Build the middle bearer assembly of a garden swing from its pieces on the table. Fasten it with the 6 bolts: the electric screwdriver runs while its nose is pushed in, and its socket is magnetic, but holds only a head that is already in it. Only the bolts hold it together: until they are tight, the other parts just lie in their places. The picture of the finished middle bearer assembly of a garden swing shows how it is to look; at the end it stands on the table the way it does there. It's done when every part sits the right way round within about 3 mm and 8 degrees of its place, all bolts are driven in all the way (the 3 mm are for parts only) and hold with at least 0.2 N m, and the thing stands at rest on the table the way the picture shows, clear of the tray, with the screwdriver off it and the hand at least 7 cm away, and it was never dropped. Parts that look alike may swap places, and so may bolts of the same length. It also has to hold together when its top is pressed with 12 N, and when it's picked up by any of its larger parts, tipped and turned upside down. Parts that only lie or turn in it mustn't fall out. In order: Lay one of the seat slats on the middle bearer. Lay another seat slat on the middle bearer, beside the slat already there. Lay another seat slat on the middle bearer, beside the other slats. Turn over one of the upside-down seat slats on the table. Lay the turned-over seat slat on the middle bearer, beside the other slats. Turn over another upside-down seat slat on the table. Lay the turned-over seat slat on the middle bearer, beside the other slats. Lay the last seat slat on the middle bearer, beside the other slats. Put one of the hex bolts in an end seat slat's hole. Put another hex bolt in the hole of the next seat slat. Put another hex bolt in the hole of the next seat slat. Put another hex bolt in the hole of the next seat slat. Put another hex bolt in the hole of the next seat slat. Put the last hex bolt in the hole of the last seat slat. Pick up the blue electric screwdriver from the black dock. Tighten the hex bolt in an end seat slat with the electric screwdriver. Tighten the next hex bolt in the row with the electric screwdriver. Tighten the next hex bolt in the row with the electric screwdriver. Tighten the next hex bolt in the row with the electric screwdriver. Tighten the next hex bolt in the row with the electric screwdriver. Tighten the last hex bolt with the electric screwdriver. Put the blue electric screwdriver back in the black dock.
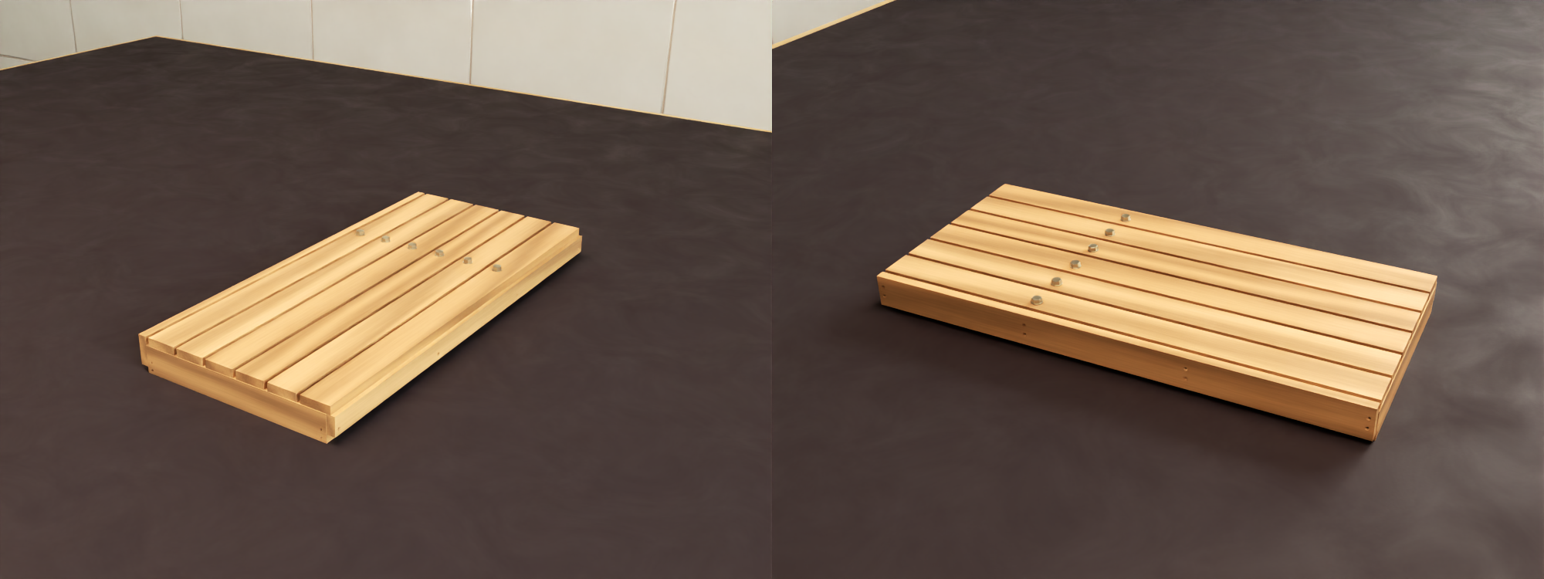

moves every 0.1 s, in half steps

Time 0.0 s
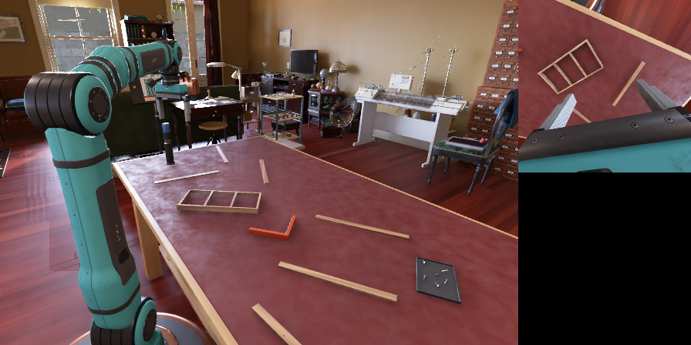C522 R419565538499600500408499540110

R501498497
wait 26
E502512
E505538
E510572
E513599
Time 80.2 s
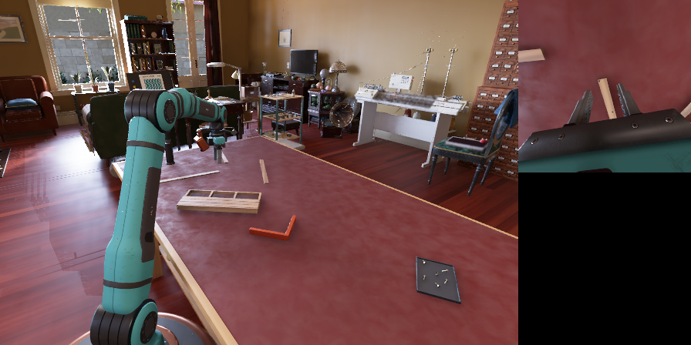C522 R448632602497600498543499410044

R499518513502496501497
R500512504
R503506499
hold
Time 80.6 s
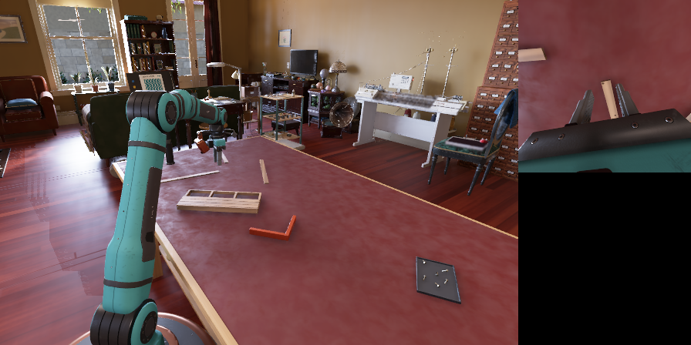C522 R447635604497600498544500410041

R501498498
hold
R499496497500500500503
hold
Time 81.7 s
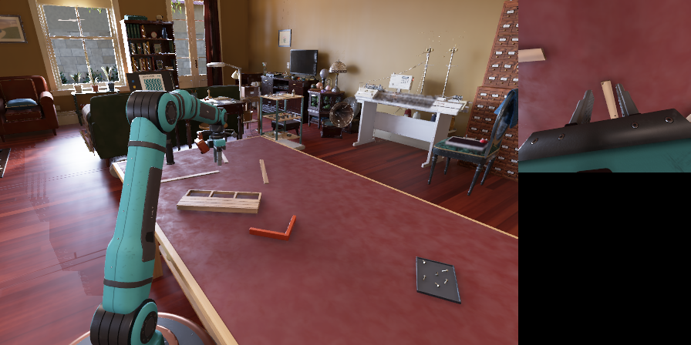C522 R447635604497600498544500410041

hold
R501496498500500500497
hold
hold
R501500498
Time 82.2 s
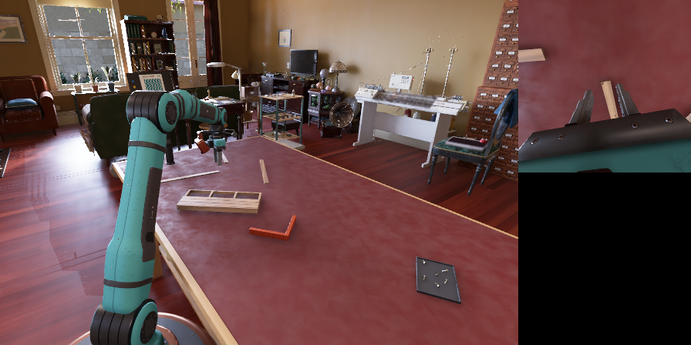C522 R448635604497600498544500410041

R501504498
R502512496500500500494
R503522495
R503532495500500500494
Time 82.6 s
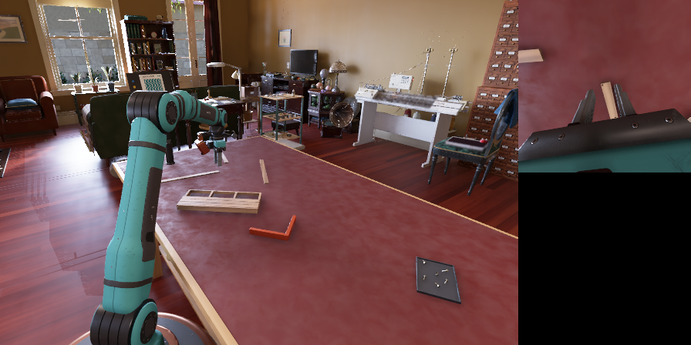C522 R448636604497600498544499410035

R501538494
R500538496
R500530496
R501522498
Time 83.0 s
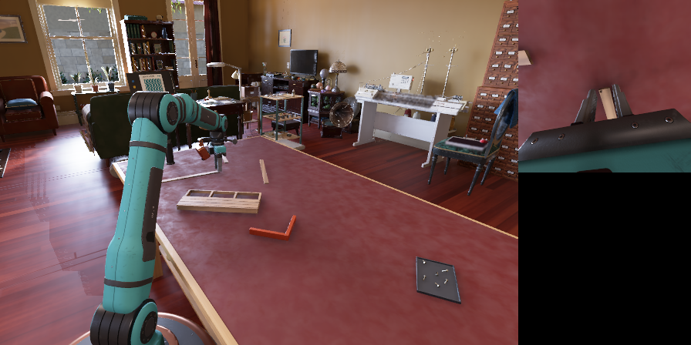C522 R448643603497600498544499410029

R501512498
R501506498502500501503
hold
R501498498500500500496
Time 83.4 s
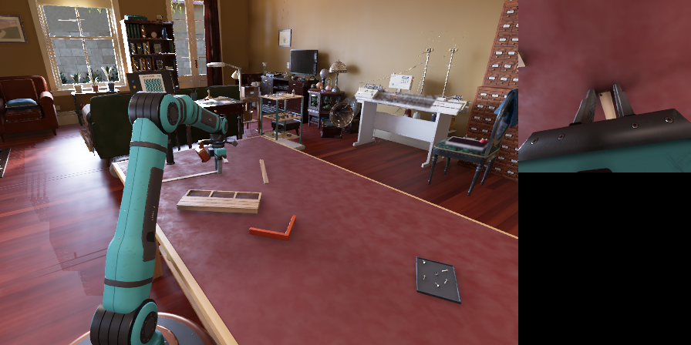C522 R448646603497600498544500410032

hold
R500498500500500500494
hold
R501496498500500500494
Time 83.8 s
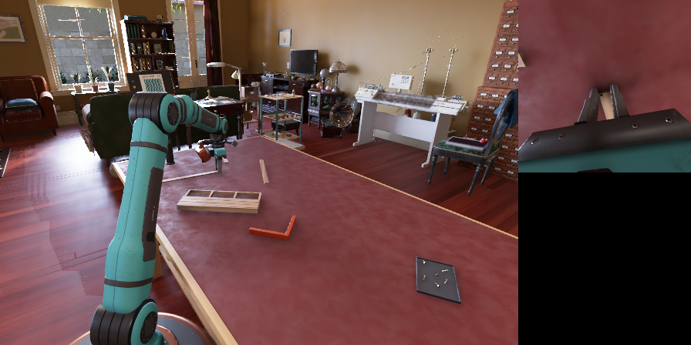C522 R448646603497600498544500410022

hold
hold
hold
R499498497502500501494
hold
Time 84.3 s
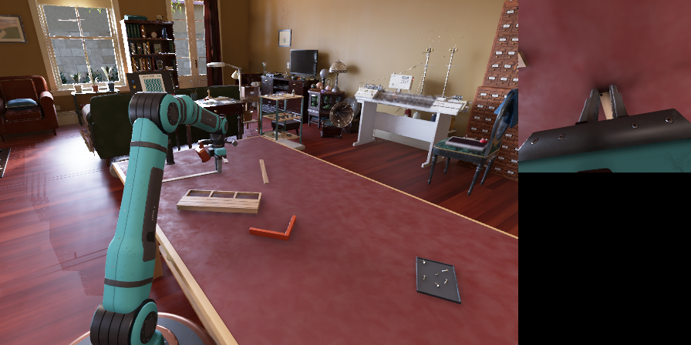C522 R448646603497600498544500410020

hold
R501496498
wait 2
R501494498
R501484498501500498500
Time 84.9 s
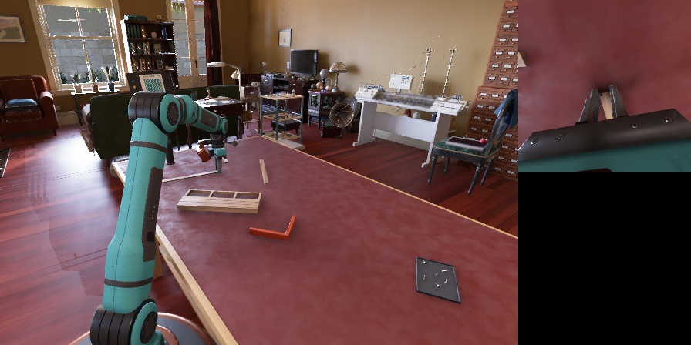C522 R448645603497600499544500410020

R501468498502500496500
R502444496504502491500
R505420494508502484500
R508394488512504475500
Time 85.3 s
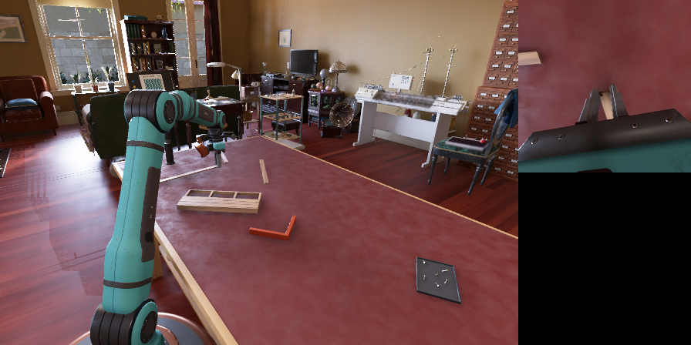C522 R448636603503600502543500410021

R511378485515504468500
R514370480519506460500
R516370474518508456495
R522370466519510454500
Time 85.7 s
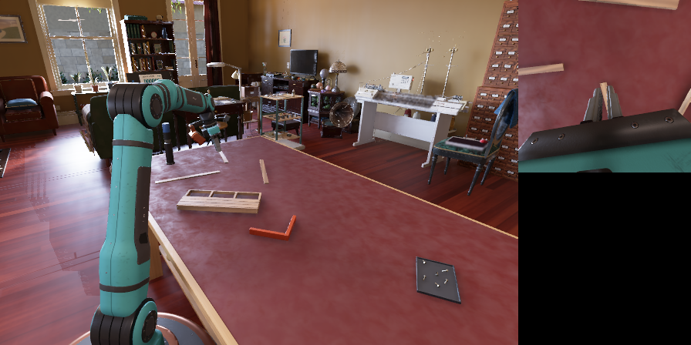C522 R451614599527596511539500408008

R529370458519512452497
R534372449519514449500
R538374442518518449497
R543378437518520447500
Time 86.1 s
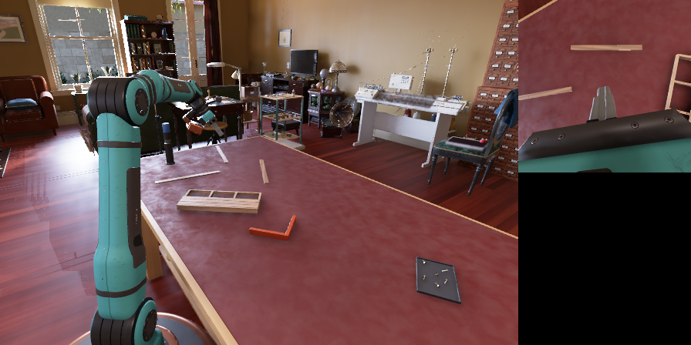C522 R456595592551584517533500405000

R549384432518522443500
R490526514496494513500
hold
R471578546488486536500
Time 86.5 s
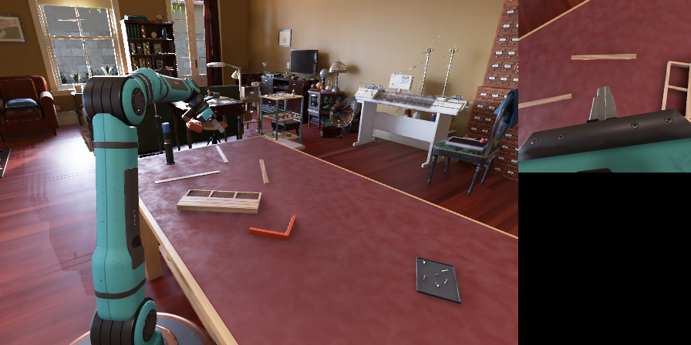C522 R457592591555582517531499405000

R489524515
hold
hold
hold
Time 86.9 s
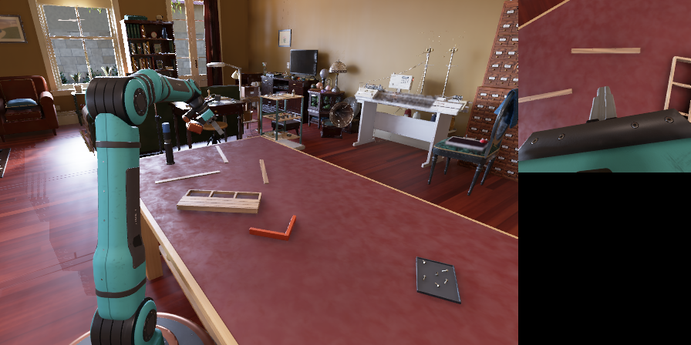C522 R456593591553583518532500405000

hold
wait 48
R501500498499500502500
R498510499498500506500
R496526505496498511514
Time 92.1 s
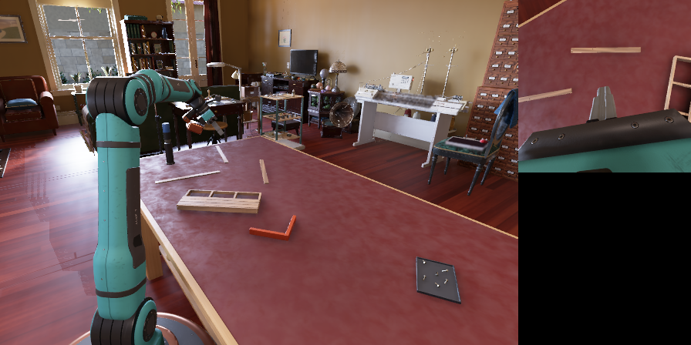C522 R456594592552584517532500405000

R492550512493496521509
R487574519489494532520
R483598524486494542500
R477614528484492550513
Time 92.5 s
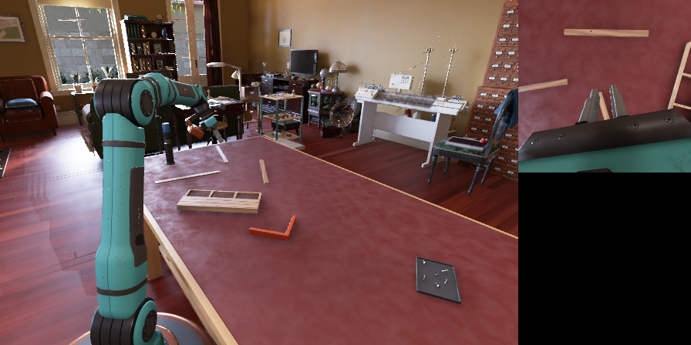C522 R455603594541590514534499406020

R474622531482492553500
R473616531483492551509
R476600527482492545500
R483580521485492537500
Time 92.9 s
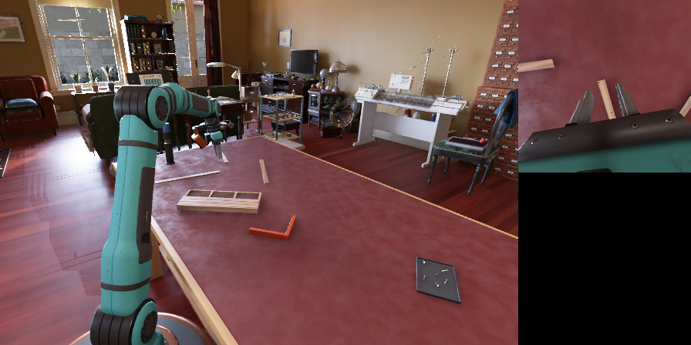C522 R450624600512599505538500408041

R487556514489494526500
R495534507495498517500
R497514501
R500504500498500504500
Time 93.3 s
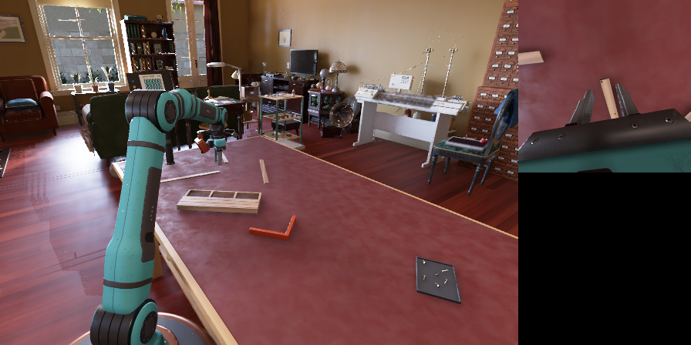C522 R448634602496600499541501409041

hold
hold
hold
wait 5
R501498498
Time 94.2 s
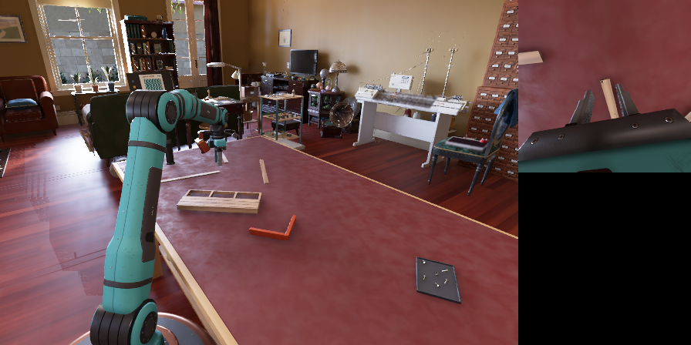C522 R448634603496600498541500409041

R502504496
R502512496500498500494
R503524497
R505534498501498498494
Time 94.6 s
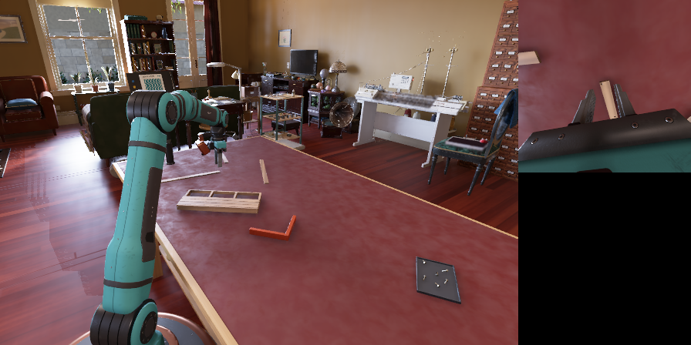C522 R448637602496600498542500409035

R507538499
R505536498503498499500
R503528497
R501522498
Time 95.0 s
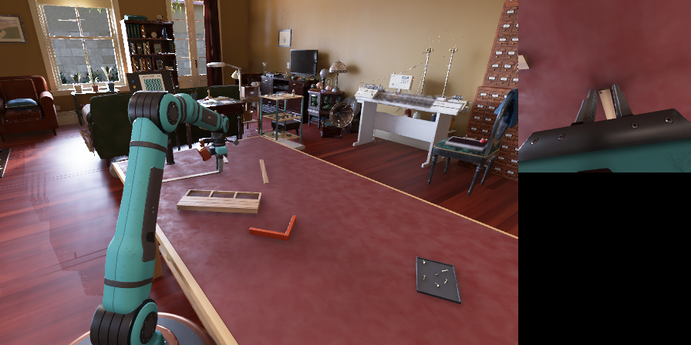C522 R449644602496600499543501410028

R501512498
R501506498
R501502498
hold
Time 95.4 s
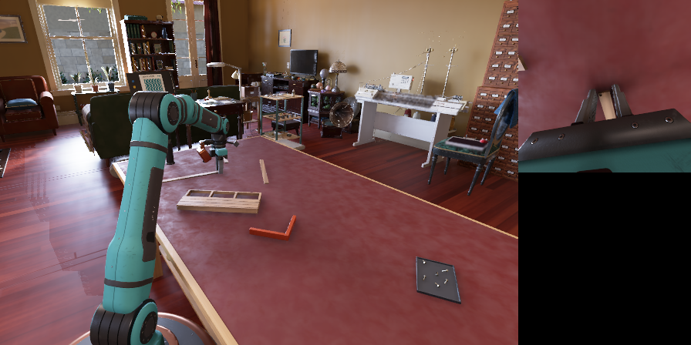C522 R449645602496600499543501410028

R501498498500500500494
hold
R501496498500500500494
hold
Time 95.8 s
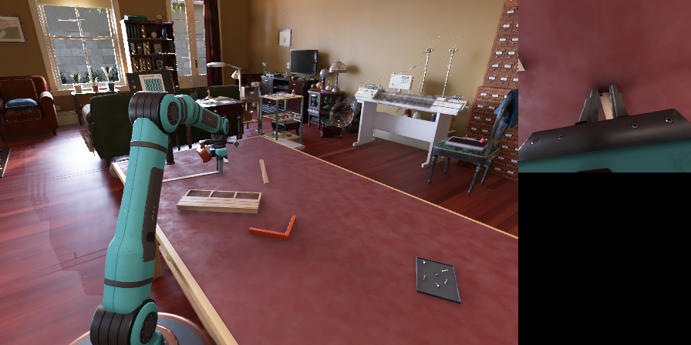C522 R449646602496600499543501410020

R501498498500500500494
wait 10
R501488498501500498500
R499476497502500496500
R500452496503500493500
R501428494506500487500
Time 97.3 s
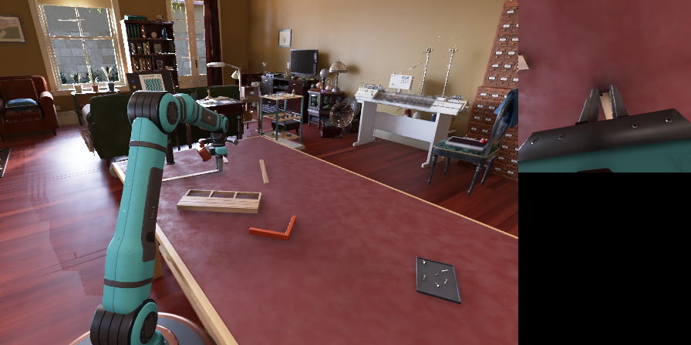C522 R449643602498600500543501410020

R507404490510502478500
R511384485514504471500
R516376479517506464500
R517370473519508458500
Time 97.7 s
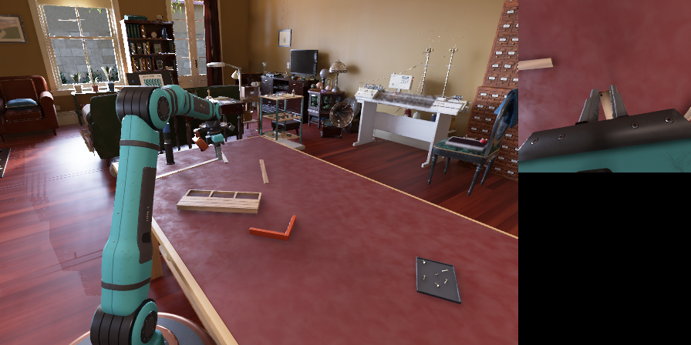C522 R451625600514599507541501409020

R519372467519510454500
R523372462519512452500
R529374456518514451500
R537376450518514449500
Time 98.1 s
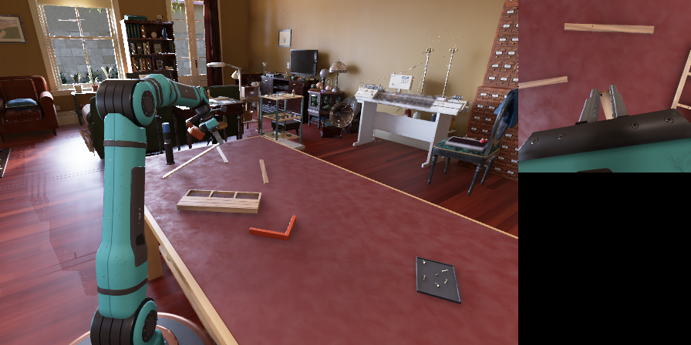C522 R454606595538592515536500407020

R543380442518518447500
R547382434515520444500
R551386426515522440500
R555392420514524437500
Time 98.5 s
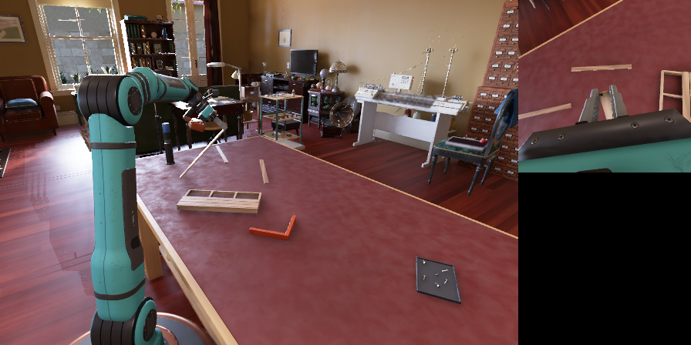C522 R461585586565573518526500404020

R556402417513524433500
R556416416511526431500
R554438416507526428500
R550456418505526424500
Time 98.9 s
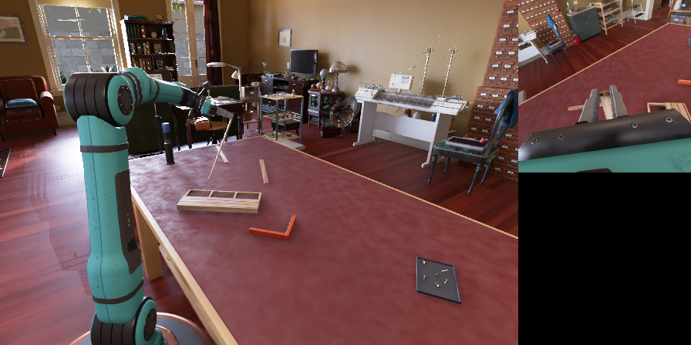C522 R472568570593536510510500401020

R549480423502524422500
R545500427501522422500
R536518435499520428500
R524532444496518434500
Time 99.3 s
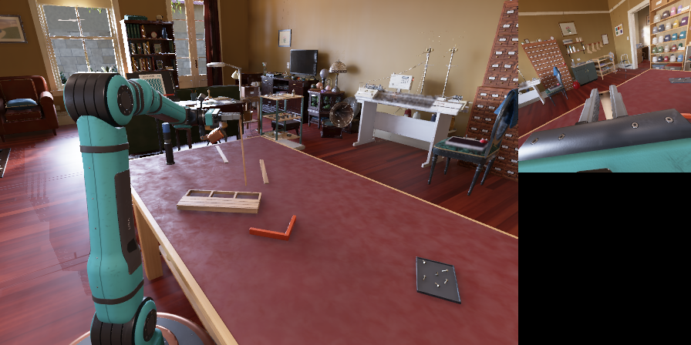C522 R480566559600497499499499400020

R503538458497516448500
R481538471498512462500
R455534483498508478500
R433532494499504492500
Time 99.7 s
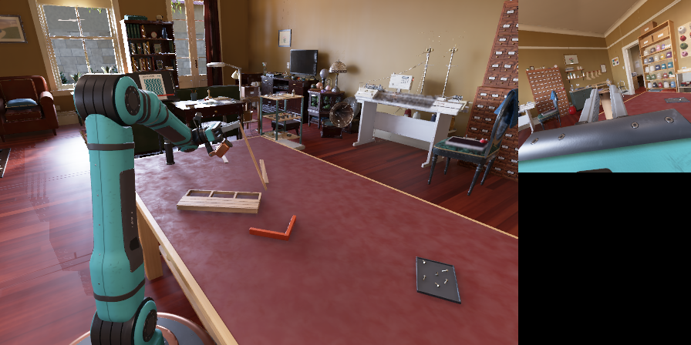C522 R480572552594468491490499400020

R416532500500502504500
R402532506501500512500
R394536507502500518500
R392538509502500524500
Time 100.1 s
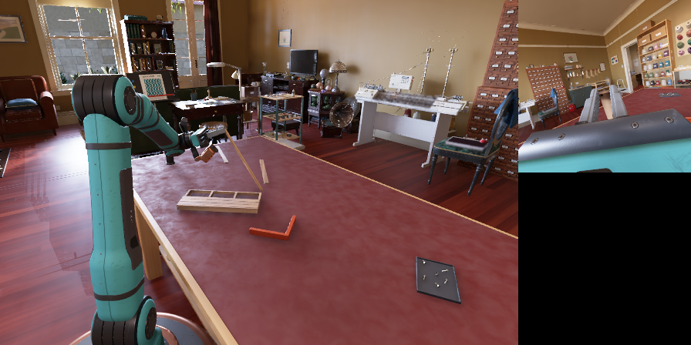C522 R465578553595469491490499401020

R394544508503502532500
R396546508504502540500
R400552508505502548500
R402556508508500555500
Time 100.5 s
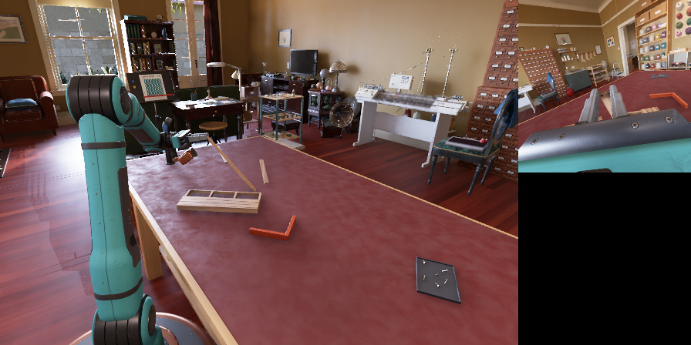C522 R444587555599491489489499401020

R410562509509500563500
R418568509509500569500
R430574507508500574500
R441580508508500578500
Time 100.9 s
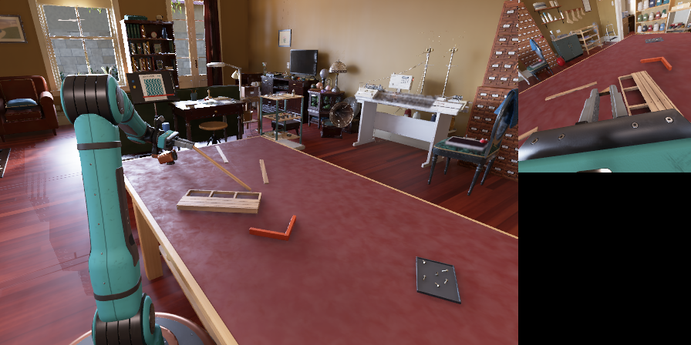C522 R429599556595529490489500401020

R450582505508500582500
R456584505511500583500
R460584502511500583500
R464584502511500583500
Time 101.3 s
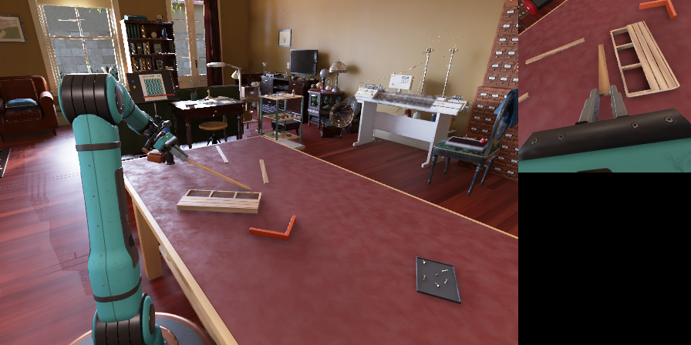C522 R420613557572569492489500401020

R466586504509500584500
R472588503511500581500
R478588502510500577500
R484584502510500573500
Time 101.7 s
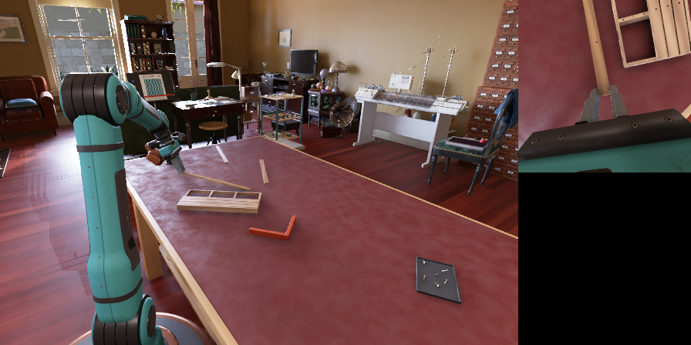C522 R415629558532595496489500401020

R488576503509500561500
R492566503507500548500
R494554501505500530500
R496542498
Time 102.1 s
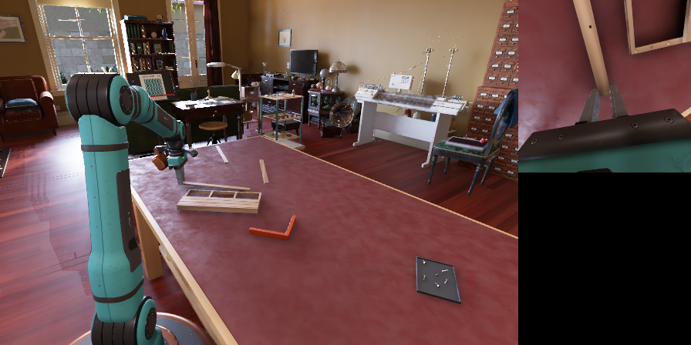C522 R413641559502600500490500401020

R498528498
R500518498500500502500
hold
hold
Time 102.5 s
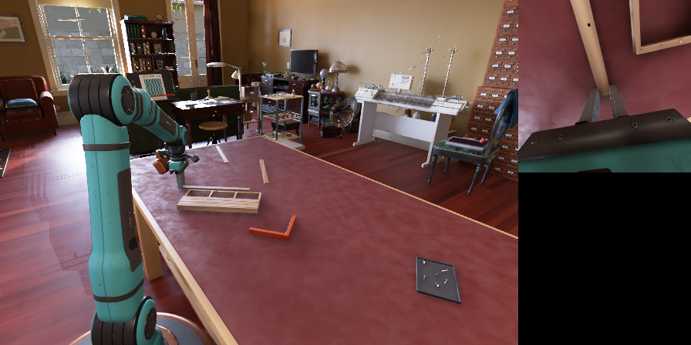C522 R412645559500600500489500401020

hold
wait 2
R502502498500500500514
R502502498500500500510
hold
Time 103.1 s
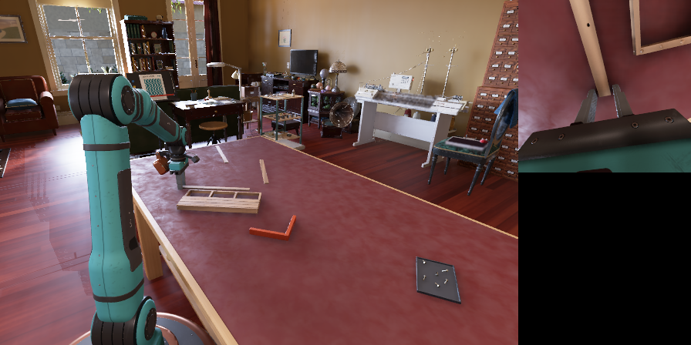C522 R412646559500600500489500401030

hold
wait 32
R500494500
R500490500
R506480499500500500507
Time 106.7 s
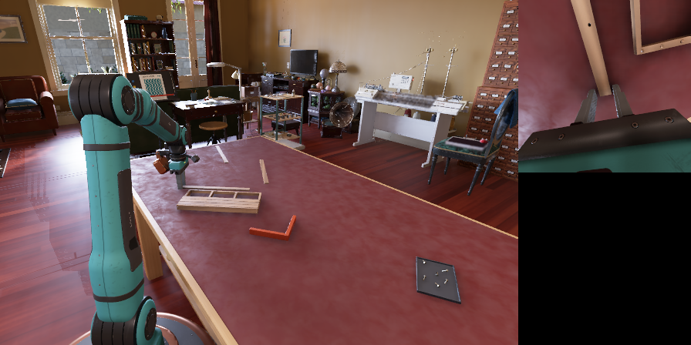C522 R412645559500600500489500401034

R514470497
R530462495500500500503
R547460491
R569460489
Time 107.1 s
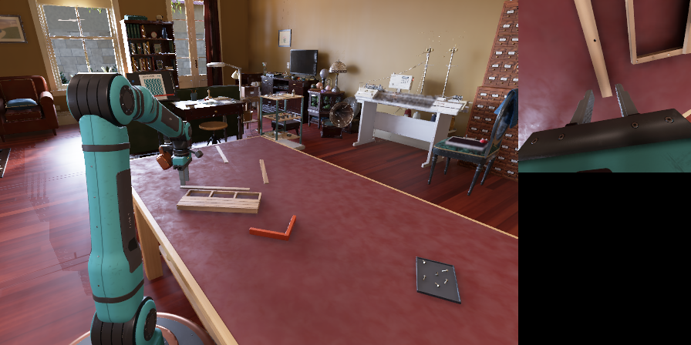C522 R418639558500600500489500401040

R591462486
R609466487
R617470486
R609482486
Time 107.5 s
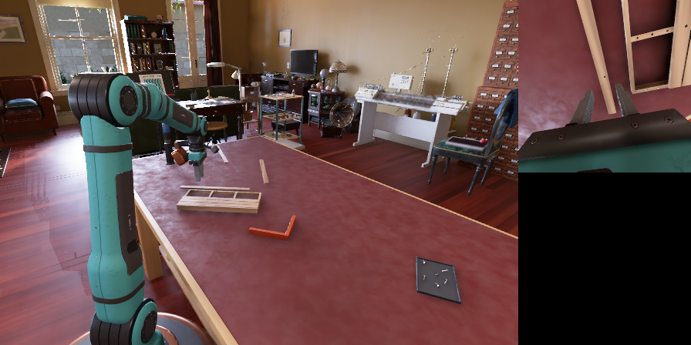C522 R434634556500600500490500401040

R593494488
R571508490
R550516493
R528520495
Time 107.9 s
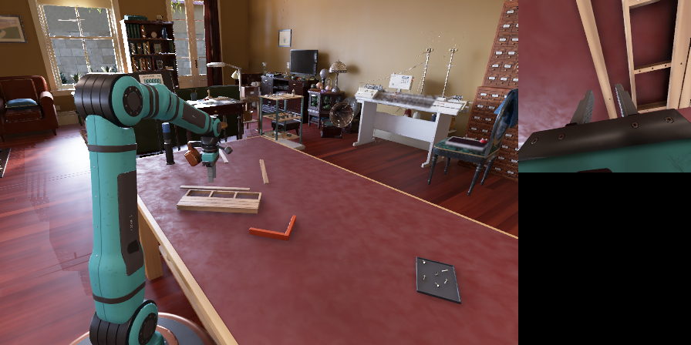C522 R448635555500600500490500401040

R512518499
R504512500
hold
hold
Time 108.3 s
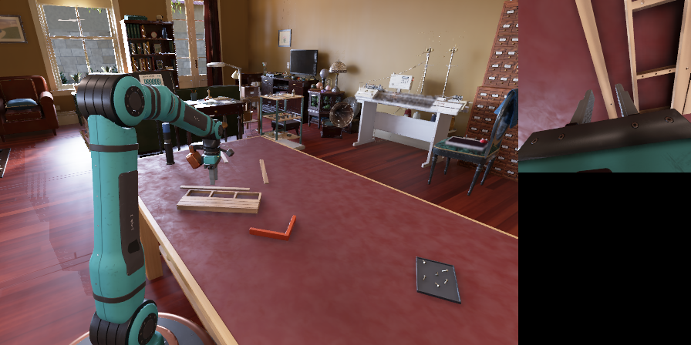C522 R449638555500600500489500401040

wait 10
R500502498
R500508498502500500497
R500518498
R500526496500500500497
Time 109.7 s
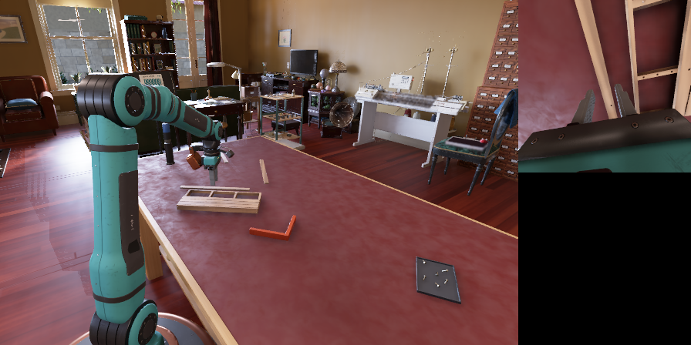C522 R449639555500600501489501401037

R502530496
R502528496500500502497
R502520498
R500512498
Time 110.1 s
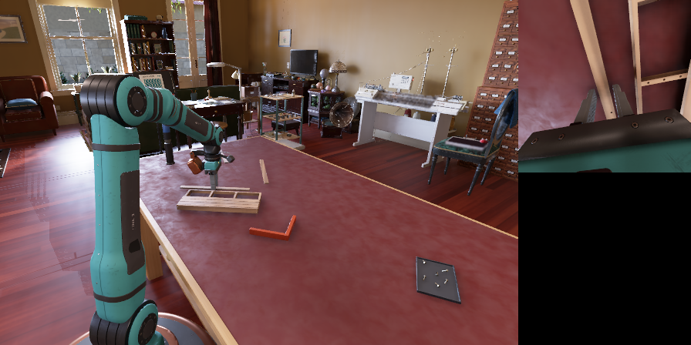C522 R449644554500600500489500401031

hold
hold
R500498498500500500497
hold
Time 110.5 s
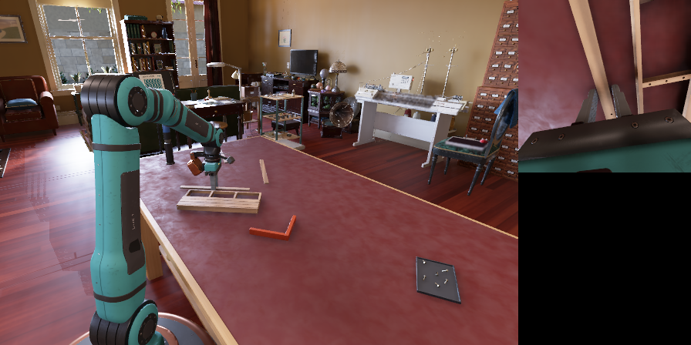C522 R449645554499600501489501401028

R500498498500500500497
hold
R500496498500500500497
hold
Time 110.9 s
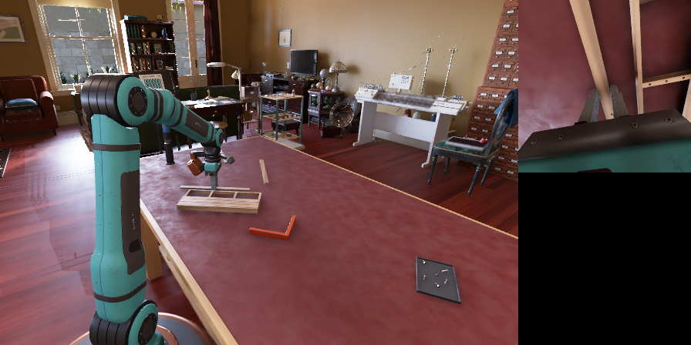C522 R449645554499600501489501401022

R500498498500500500497
R500498498
R500498498500500500497
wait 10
R500492498
R500482498
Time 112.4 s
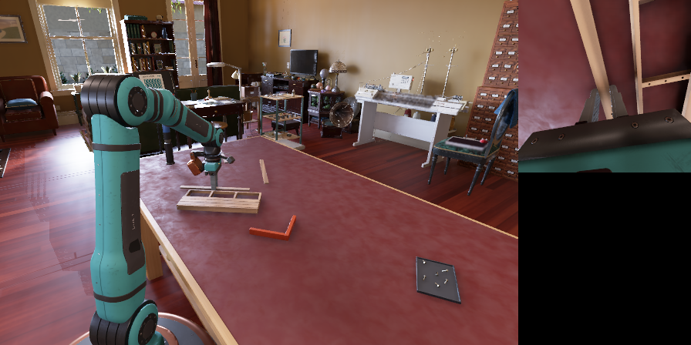C522 R449645554499600500489500401020

R502464498
R504448496
R508436483498500500500
R513434466494500501500
